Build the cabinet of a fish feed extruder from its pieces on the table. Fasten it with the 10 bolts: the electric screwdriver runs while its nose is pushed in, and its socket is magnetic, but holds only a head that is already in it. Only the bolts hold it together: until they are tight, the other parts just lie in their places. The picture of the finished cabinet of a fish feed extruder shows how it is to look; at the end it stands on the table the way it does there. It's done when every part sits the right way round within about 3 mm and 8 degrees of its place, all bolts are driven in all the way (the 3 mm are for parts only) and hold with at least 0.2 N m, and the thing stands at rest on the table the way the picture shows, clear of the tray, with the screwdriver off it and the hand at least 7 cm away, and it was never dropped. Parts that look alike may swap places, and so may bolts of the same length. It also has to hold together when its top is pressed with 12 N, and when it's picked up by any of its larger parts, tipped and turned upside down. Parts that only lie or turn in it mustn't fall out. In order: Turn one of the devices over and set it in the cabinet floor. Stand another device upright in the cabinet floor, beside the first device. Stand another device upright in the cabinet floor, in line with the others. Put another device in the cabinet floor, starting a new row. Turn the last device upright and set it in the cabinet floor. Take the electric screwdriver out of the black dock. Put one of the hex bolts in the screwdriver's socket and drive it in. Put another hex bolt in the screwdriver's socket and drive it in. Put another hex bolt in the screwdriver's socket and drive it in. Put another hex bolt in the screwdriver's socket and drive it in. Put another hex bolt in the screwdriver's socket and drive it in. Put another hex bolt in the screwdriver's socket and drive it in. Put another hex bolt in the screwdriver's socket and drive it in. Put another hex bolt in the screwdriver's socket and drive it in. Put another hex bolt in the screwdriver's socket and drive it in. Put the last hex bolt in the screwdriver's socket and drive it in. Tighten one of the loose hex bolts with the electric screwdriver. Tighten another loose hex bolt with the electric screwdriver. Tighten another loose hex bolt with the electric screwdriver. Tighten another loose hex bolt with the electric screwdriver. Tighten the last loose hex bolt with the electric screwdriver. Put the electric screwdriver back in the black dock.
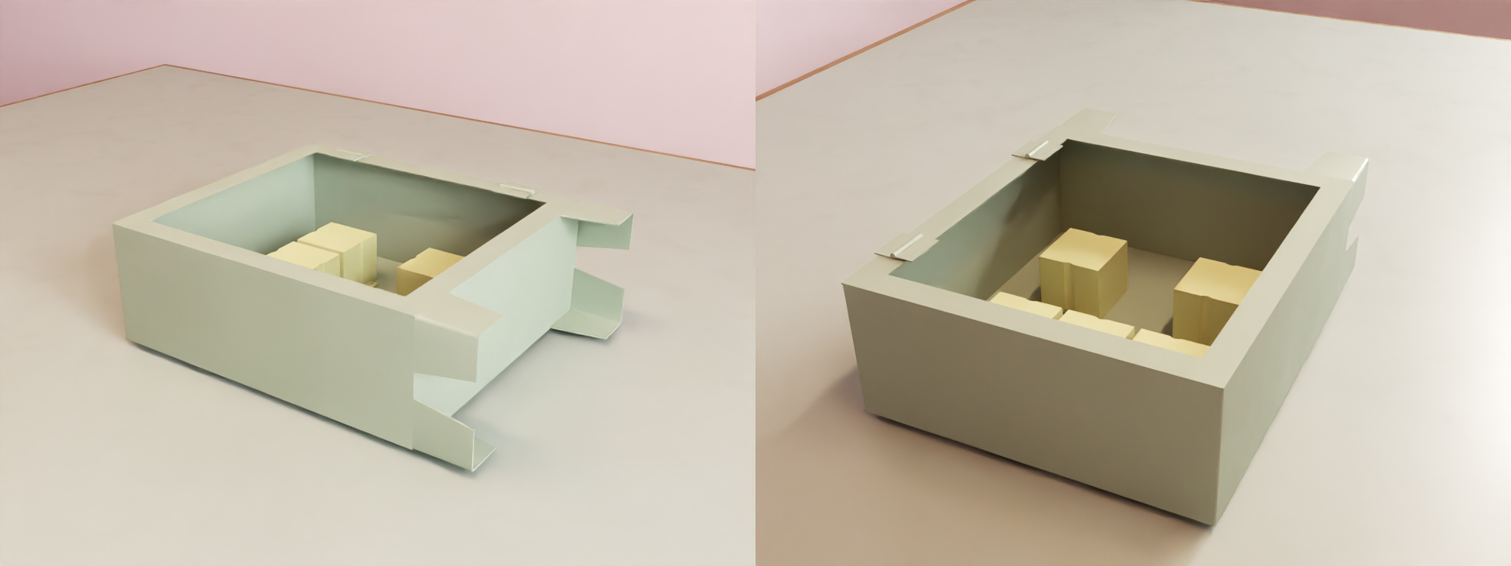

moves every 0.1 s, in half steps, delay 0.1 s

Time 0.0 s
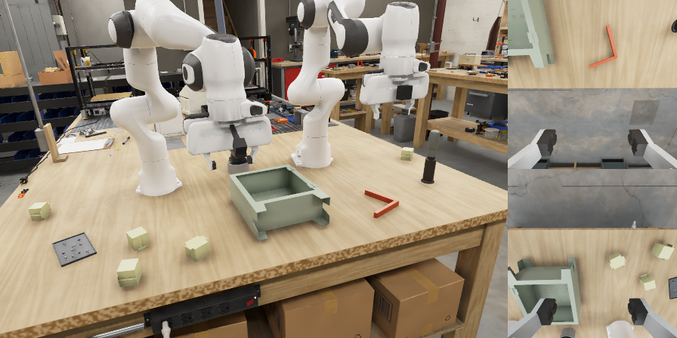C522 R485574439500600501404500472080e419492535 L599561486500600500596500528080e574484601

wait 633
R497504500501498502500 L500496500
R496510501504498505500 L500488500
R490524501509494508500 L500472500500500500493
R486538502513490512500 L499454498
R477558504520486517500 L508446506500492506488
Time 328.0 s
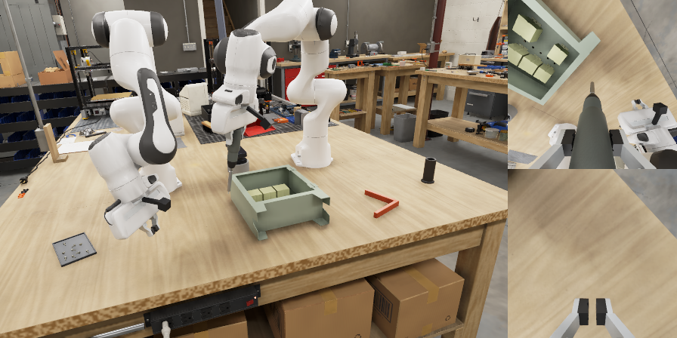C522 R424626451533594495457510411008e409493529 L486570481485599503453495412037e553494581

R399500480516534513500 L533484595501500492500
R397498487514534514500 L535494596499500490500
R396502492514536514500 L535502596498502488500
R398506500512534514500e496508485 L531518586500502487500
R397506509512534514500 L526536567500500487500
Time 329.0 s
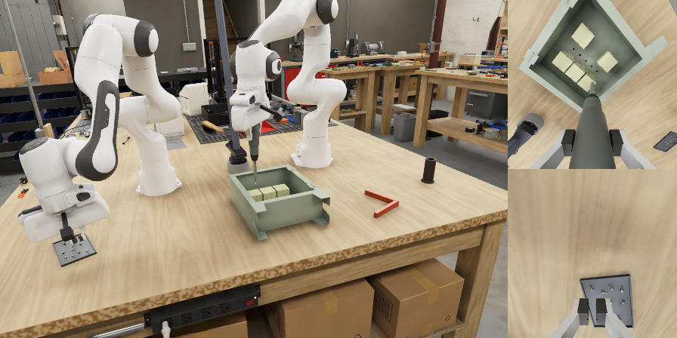C522 R371628450509599506409511460008e403496523 L499581515500600500453500412037e559483607

R423510552507534515500 L500524497
R443522541506526513500 L499512498
R465532527503516510500
R485532513e511522472
R495526504501502502500 L500496500
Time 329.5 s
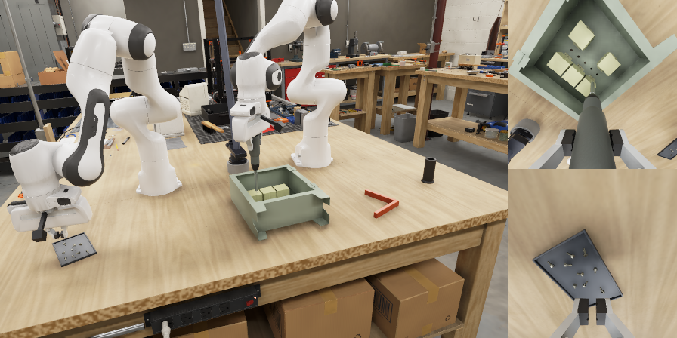C522 R353632461499599511401501486008e402498520 L499588515501600500453500412037e558484604

R502514499
hold
hold
R500500500
hold
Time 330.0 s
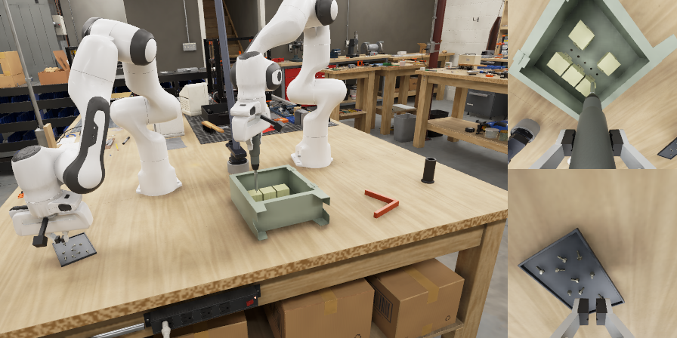C522 R353636462499599511401500487008e403501517 L499588515501600500453500412037e558484604

hold
hold
hold
hold
hold
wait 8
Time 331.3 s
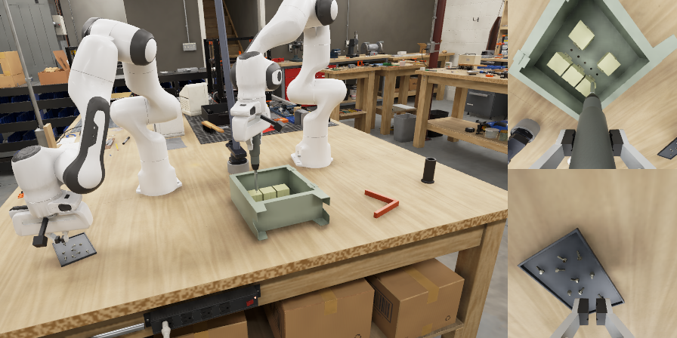C522 R353636462499599511401500487008e403501517 L499588515501600500453500412037e558484604

hold
hold
hold
hold
hold
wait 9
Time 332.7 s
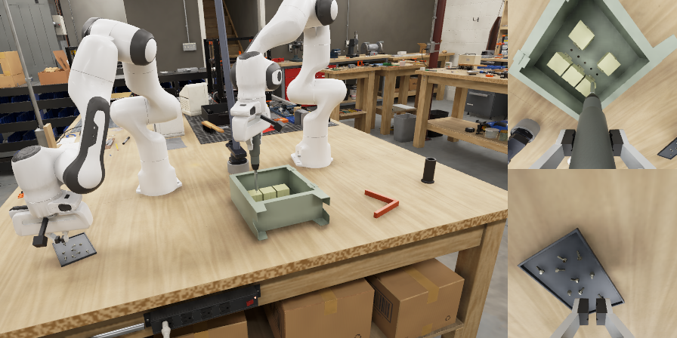C522 R353636462499599511401500487008e403501517 L499588515501600500453500412037e558484604

hold
hold
hold
hold
hold
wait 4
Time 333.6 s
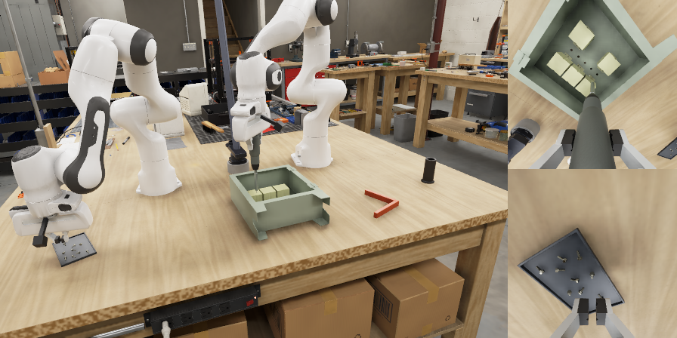C522 R353636462499599511401500487008e403501517 L499588515501600500453500412037e558484604

hold
hold
hold
hold
hold
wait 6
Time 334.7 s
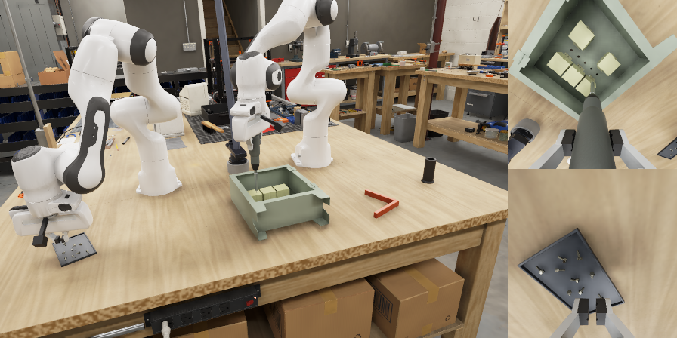C522 R353636462499599511401500487008e403501517 L499588515501600500453500412037e558484604

hold
hold
hold
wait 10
L500502500
L500510500
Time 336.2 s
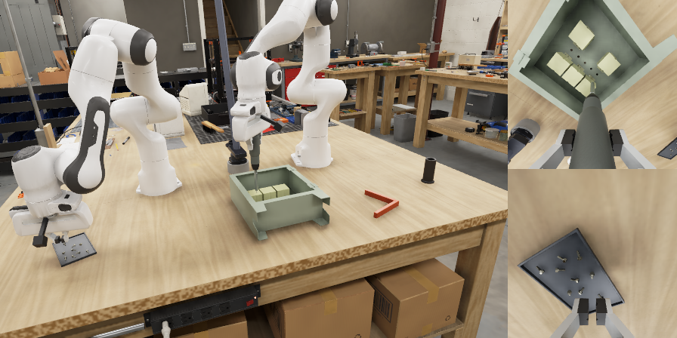C522 R353636462499599511401500487008e403501517 L499588515501600500453500412037e558484604

R501504502 L498518501
R500512503 L498526501
R500522506 L500534500
R500528506 L500538503
R501528504 L500534506
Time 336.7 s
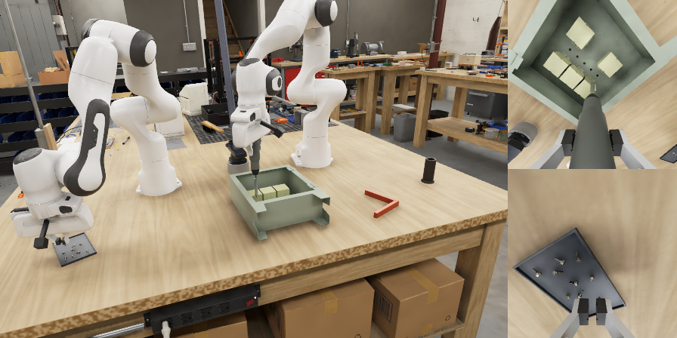C522 R353638462499599511401500487008e403502516 L499594515501600500453500412037e557485601

R501522502 L500526506
R500514500 L501518502
R499508498 L500510500
R497506500 L498506501
L497502503
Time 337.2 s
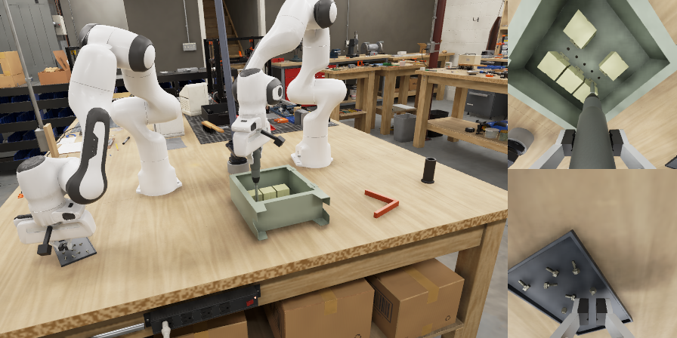C522 R353644463499599511401500487008e403505513 L499601516501600500453500412037e556486597

R500504500 L497500500
L497500497
R501504502 L502500496
R502502499
L503498500
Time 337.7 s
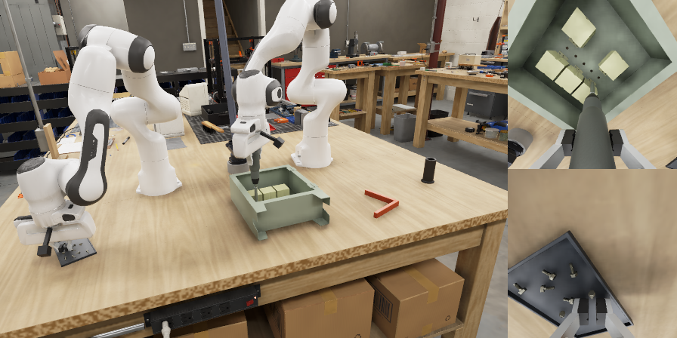C522 R353644463499599511401500487008e402505512 L499601515501600500453500412037e556486597

R500502500 L498498504
L495498504
R500502500 L497500500
R500502500500500500492 L500502497
L502502499
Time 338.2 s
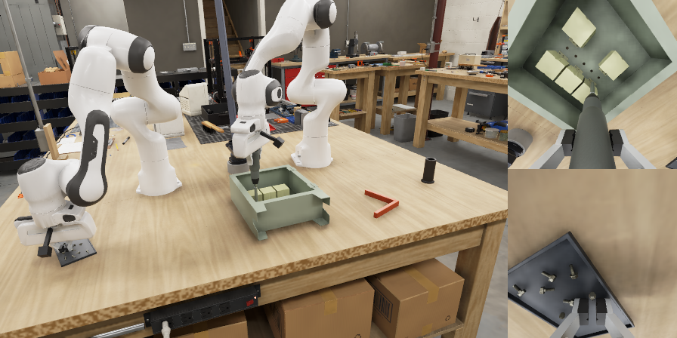C522 R353645463499599511401500487008e402506512 L499601516501600500453500412037e556486597

L500502500
hold
hold
hold
hold
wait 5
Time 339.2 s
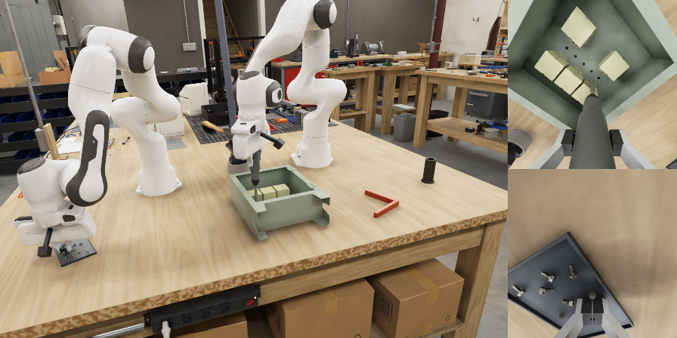C522 R353645463499599511401500487002e402506512 L499602516501600500453500412037e556486596

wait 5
R500500500
R500494500 L500502500
R502484499 L500506500
R504466499500498500500 L500508500
R512456492499494498500 L500506500
R532458473496486493500
R556468452497474487500 L501506502
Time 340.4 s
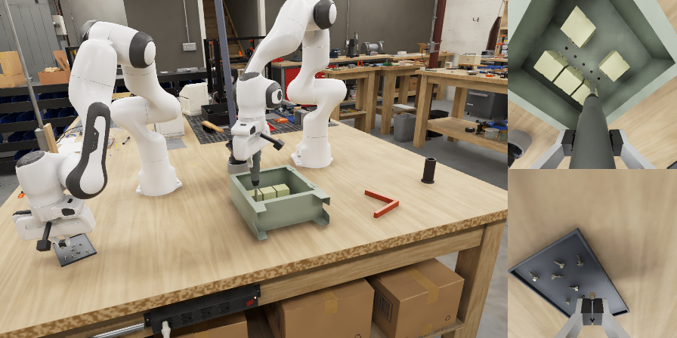C522 R354639462499599510401500485002e403502516 L499603515501600500453500412037e555487595

R574478439494466484500
R584486439491464484500 L500506503
R595490451489464483500
R604490464489464483500 L501508502
R605488479489464483500
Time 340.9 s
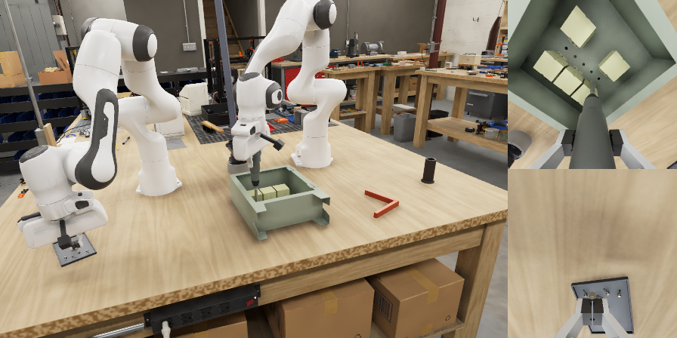C522 R373633449510599506411511457002e403499519 L499603516501600500453500412037e555486596

R603488486487464485500
R603488494486464483500e514490517 L500506503
R605488500487464485500
R609490505486466486500
R610490509484466487500 L500506500
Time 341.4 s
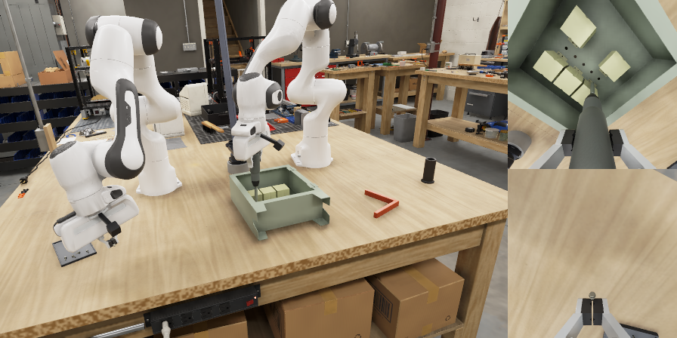C522 R401630445522597500432515428002e406496523 L499603516501600500453500412037e555487595

R605490521483466486500
R597488531483464486500
R587488541481466487500
R579490546482470489500
R563492543485476492500
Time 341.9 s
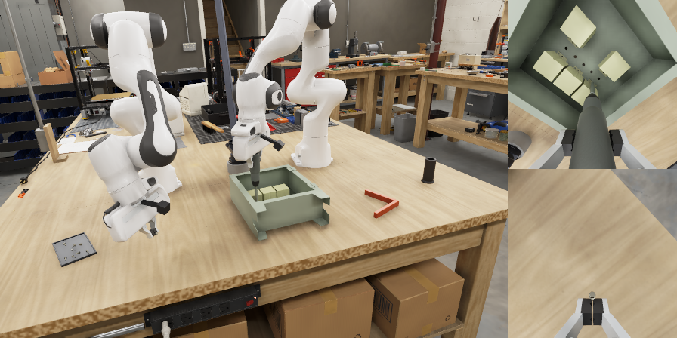C522 R428627452535594493461508408002e409493529 L499604515501600500453500412037e555487595

R548496535489480493500
R534500524493486495500 L500502500
R517500514497492497500 L501498502
R507500505499496498500 L501498502
L498498501
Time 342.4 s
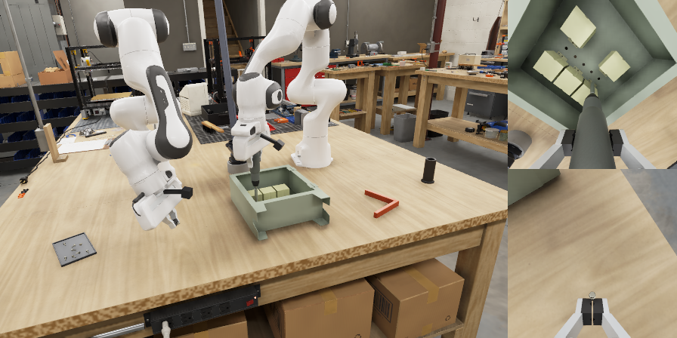C522 R439626460541591490476500403002e410491533 L499603516501600500453500412037e555487595

hold
hold
L500498500
hold
hold
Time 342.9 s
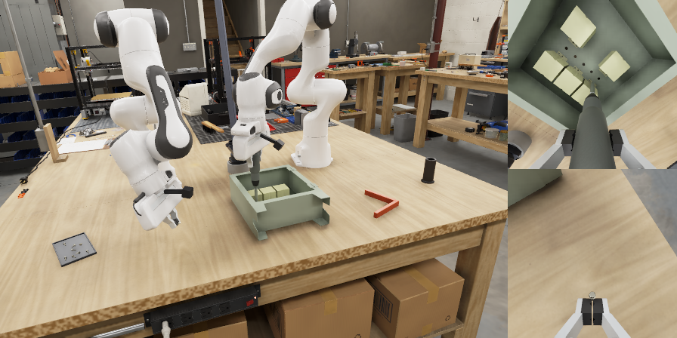C522 R440626460541591490477500403002e410491533 L499603516501600500453500412037e555486596

hold
hold
hold
hold
hold
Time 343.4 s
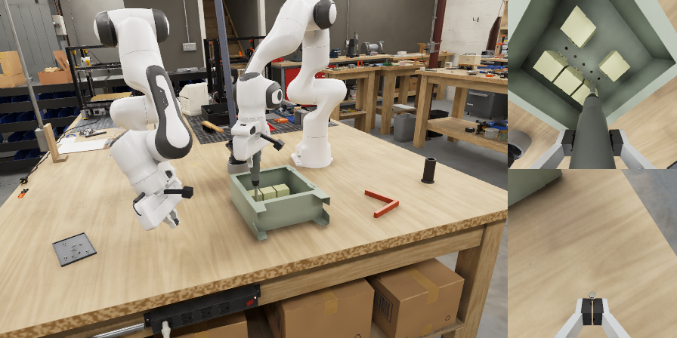C522 R440626460541591490477500403002e410491533 L499603516501600500453500412037e555486596

hold
hold
hold
hold
hold
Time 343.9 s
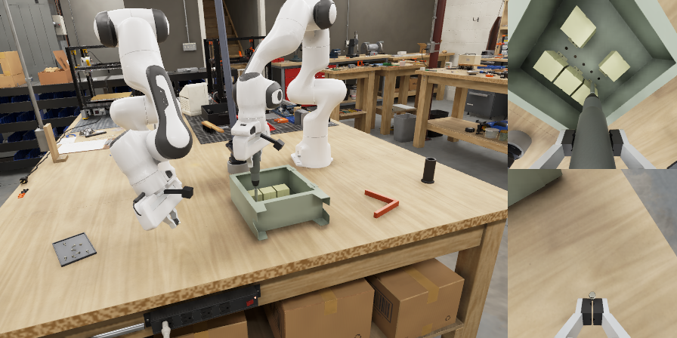C522 R440626460541591490477500403002e410491533 L499603516501600500453500412037e555486596

hold
hold
hold
hold
hold
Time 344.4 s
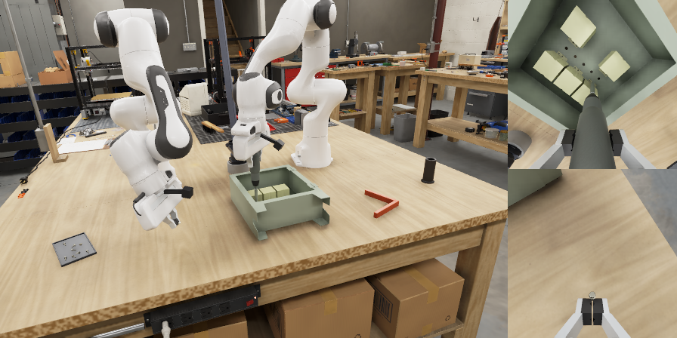C522 R440626460541591490477500403002e410491533 L499603516501600500453500412037e555486596

hold
hold
hold
hold
hold
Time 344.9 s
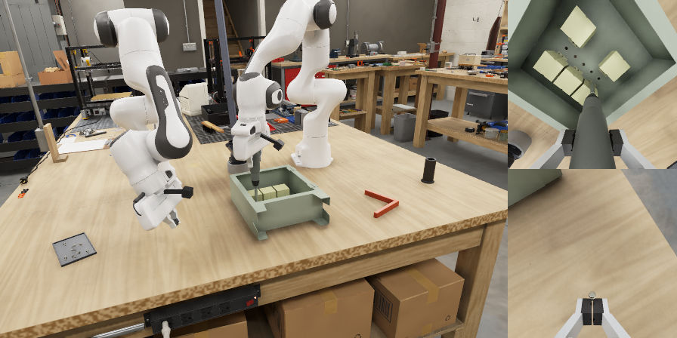C522 R440626460541591490477500403002e410491533 L499603516501600500453500412037e555486596

hold
hold
hold
hold
hold
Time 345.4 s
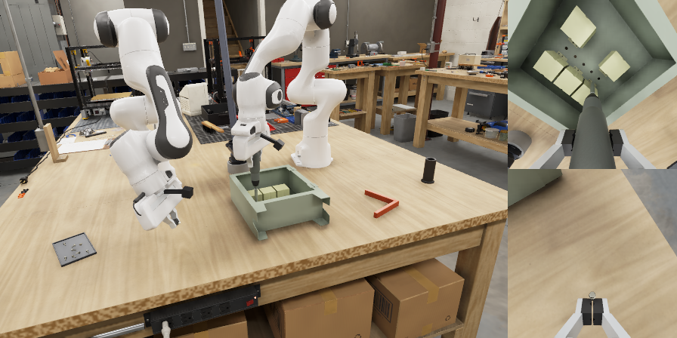C522 R440626460541591490477500403002e410491533 L499603516501600500453500412037e555486596

hold
hold
hold
hold
hold
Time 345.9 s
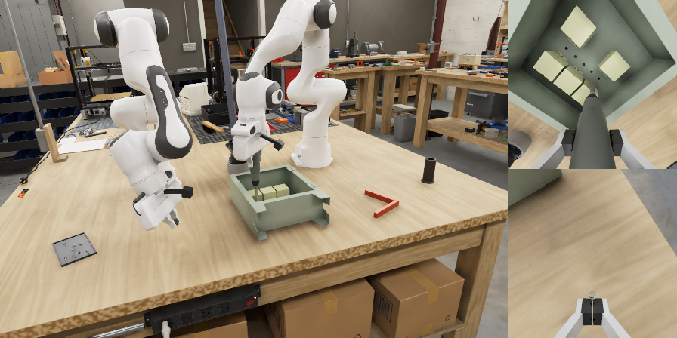C522 R440626460541591490477500403002e410491533 L499603516501600500453500412037e555486596

hold
hold
hold
hold
hold
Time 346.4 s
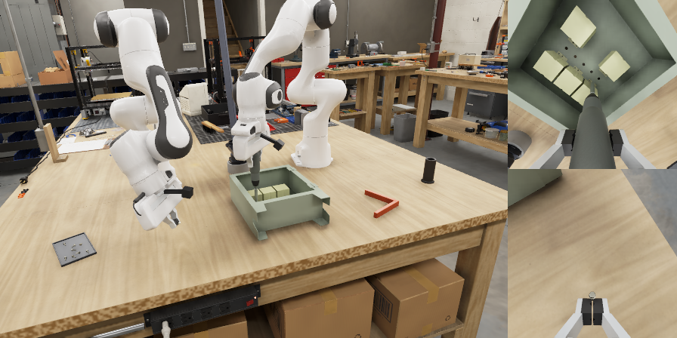C522 R440626460541591490477500403002e410491533 L499603516501600500453500412037e555486596

hold
hold
hold
L500496500
L501488502
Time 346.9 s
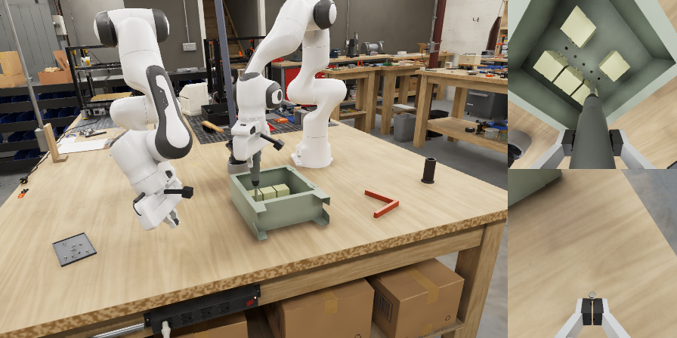C522 R440626460541591490477500403002e410491533 L499603516501600500453500412037e555486596

L501474502
L500454503
L498438501
L498418501
L500404500
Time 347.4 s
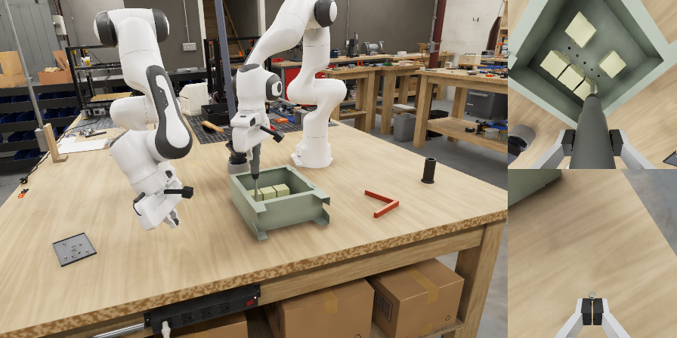C522 R440626460541591490477500403002e410491533 L499595516500600500453500412037e557485601

L502396496501500502500
L499408480502500506500
L489438444504500517500
L479474413508500528500
L470506400509500532500
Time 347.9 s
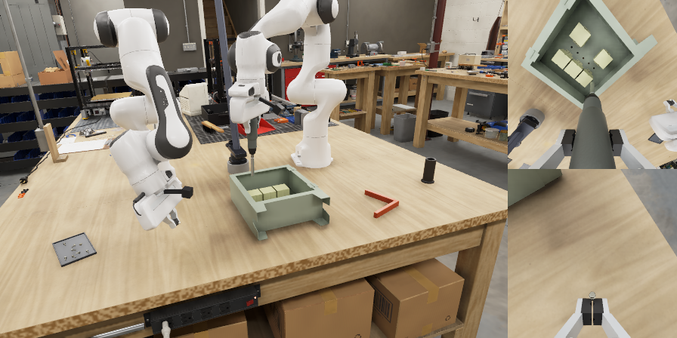C522 R439626460541591490477500403002e410491533 L498572511495600501452498412037e560483607

L464520396507500533500
R500500500 L469524395507498536500
L474522396507498536500
L474522396507498536500
R500500500 L471524398507500536500
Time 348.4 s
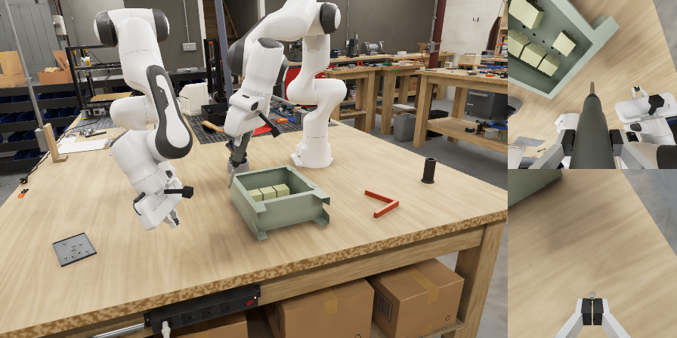C522 R440626460541591490477500403002e410491533 L490576485466594509454492412037e556492583

L473526400507498536500
L472528403506498535500e494580413
L471528407507498533500
L468530419506498529500
L471532444503498521500
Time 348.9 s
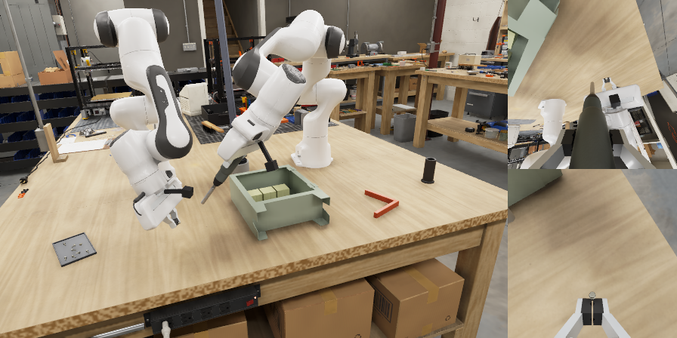C522 R440626460541591490477500403002e410491533 L482582459440578516457485411037e555511560

L471530469502498514500
L477522488
L486516496
L493506501498500501500
hold
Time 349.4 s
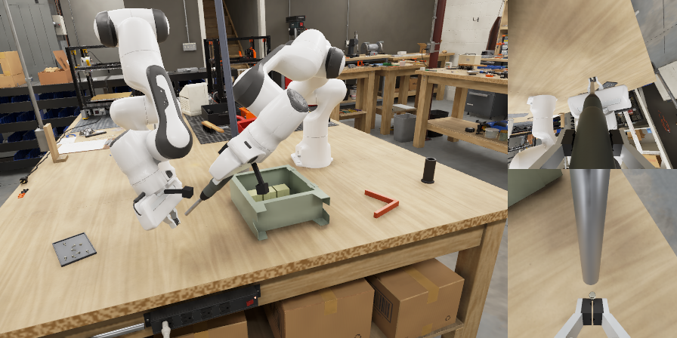C522 R440626460541591490477500403002e410491533 L475589451432571517459482410037e553524551

hold
hold
hold
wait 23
L497500500498502501500
L494504500494506502500
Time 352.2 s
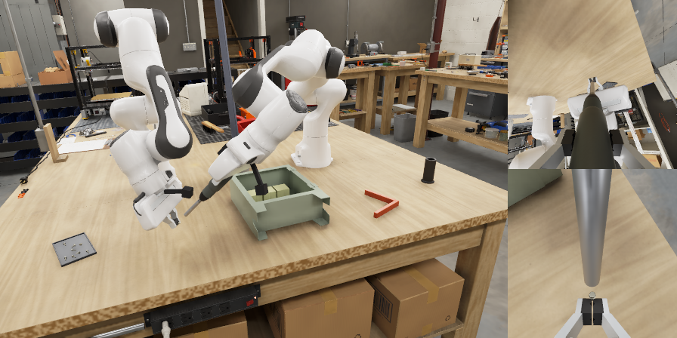C522 R440626460541591490477500403002e410491533 L475589451432571517459482411037e553523551

L491510502487512503500
L485518504481520506500
L483520504478522505500
L486520502483518504500
L490508501490510503500
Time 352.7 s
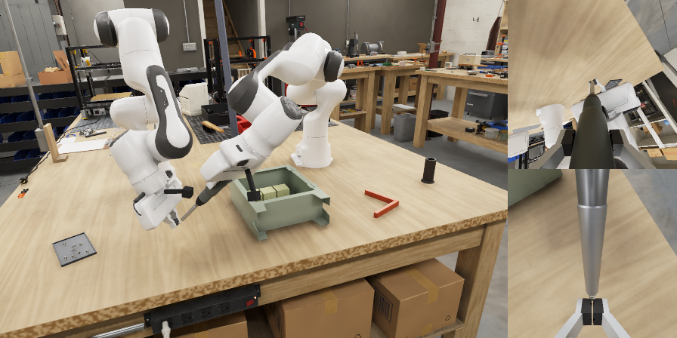C522 R440626460541591490477500403002e410491533 L472594452432571516447468421037e552525551

R500498500 L494506502
L496502501
L496500501
L497500500498502501500
L502502499
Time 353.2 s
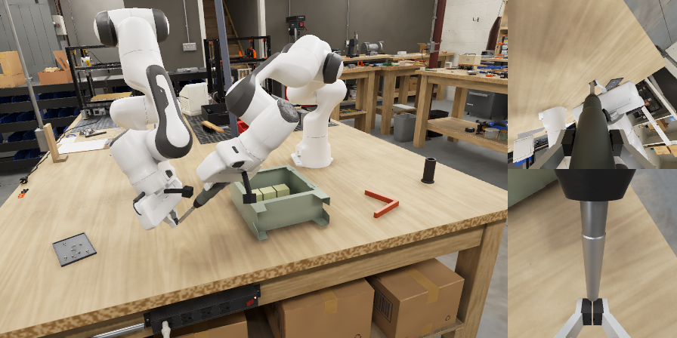C522 R440626460541591490477500403002e410491533 L470595452432571516445465424037e552527550

hold
L503500503
hold
L497496503
L497496500
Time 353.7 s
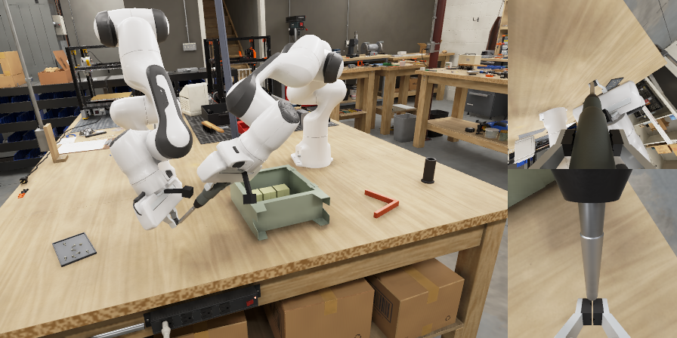C522 R440626460541591490477500403002e410491533 L470595453432571516445464424037e552526550

L497498497
R500500500 L502502496501500502500
L503504500
L503502503
L498496504
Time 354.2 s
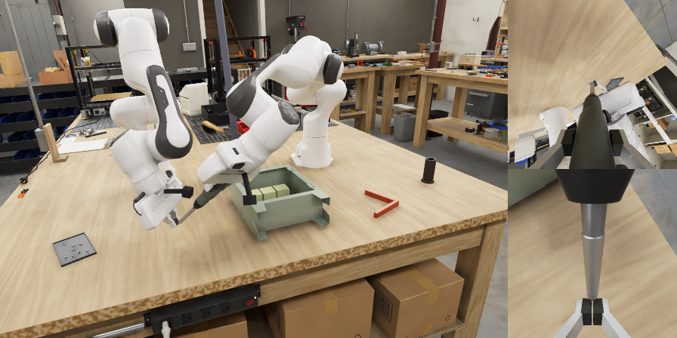C522 R440626460541591490477500403002e410491533 L470596452431571517445465424037e552527550

L496496501
L496498498
L499502498506496500500
L500504500514486498500
L498502501520480496500
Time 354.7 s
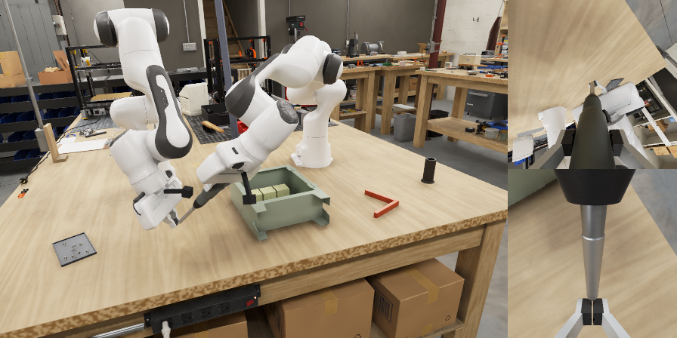C522 R439626460541591490477500403002e410491533 L470596452432571517447467422037e551527550

L497500503522478495500
L498498501522478495500
L498498501520480496500
L498498501516484497500
hold
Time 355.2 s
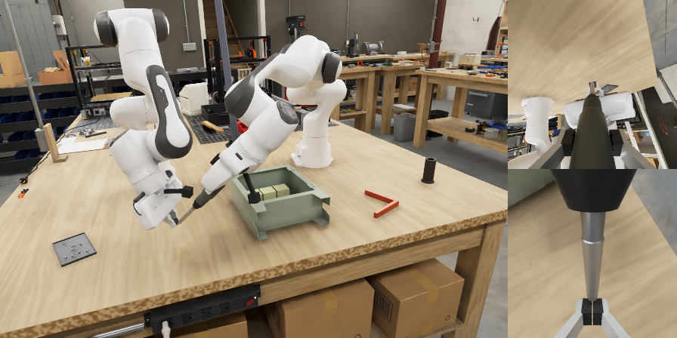C522 R439626460541591490477500403001e410491533 L470596453432571517463486408037e551527550

hold
hold
L500500500501500502500
hold
hold
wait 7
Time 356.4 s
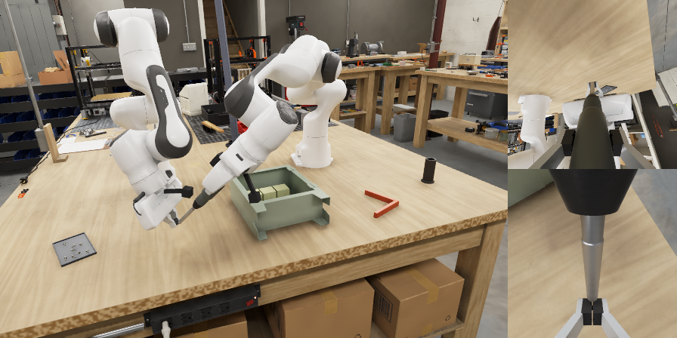C522 R440626460541591490477500403001e410491533 L470596453432571516465488407037e550527551

hold
hold
hold
hold
hold
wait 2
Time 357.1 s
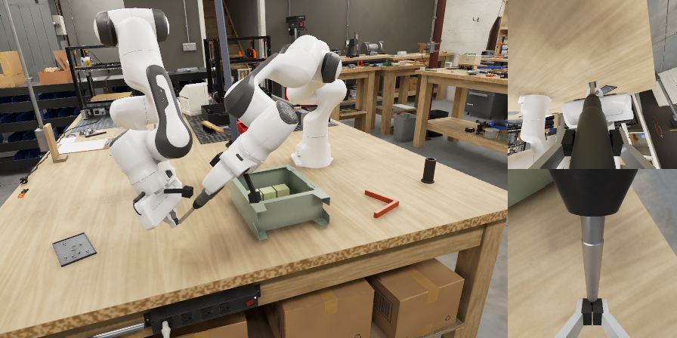C522 R440626460541591490477500403001e410491533 L470596453432571517465488407037e550527550

hold
R500502500500500500514
R500502500500500500508
hold
hold
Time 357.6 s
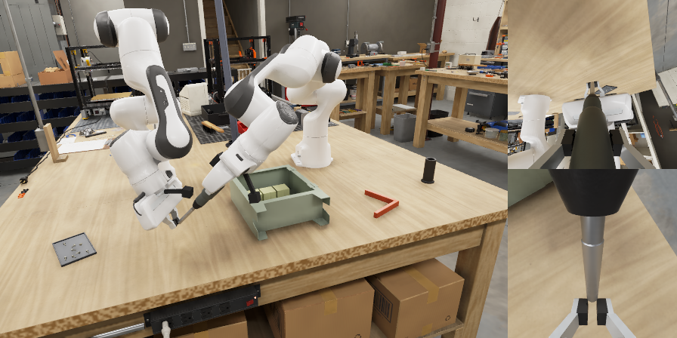C522 R440626460541591490477500403015e410491533 L470596453432571517465488407037e550527550

hold
hold
hold
hold
L502496499
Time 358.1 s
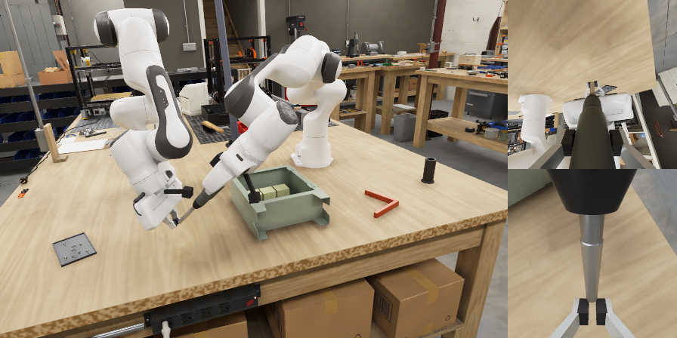C522 R440626460541591490477500403008e410491533 L470596453432571517465488407037e550527550

L506490498
L514482501
L523474509499500496500
L526470528498500491500
L524470553497500484500
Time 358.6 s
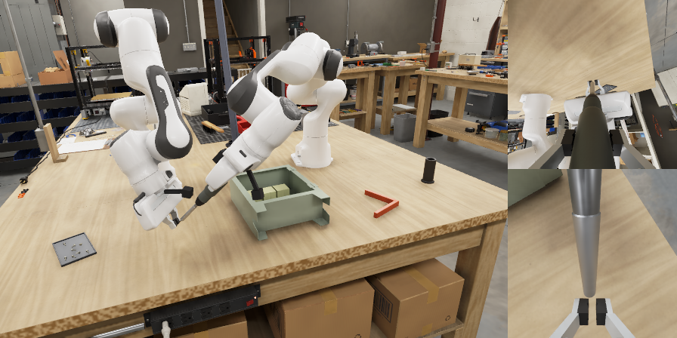C522 R440626460541591490477500403008e410491533 L473593453433572516465488407037e552524552

R499498498500502500500 L525472576495500478500
R493498495503506500500 L522472591494502474500
R487498490507514499500 L522472597495502473500
R480500486511524501500 L525470597495502473500
R472500482516534500500 L526468596495500473500
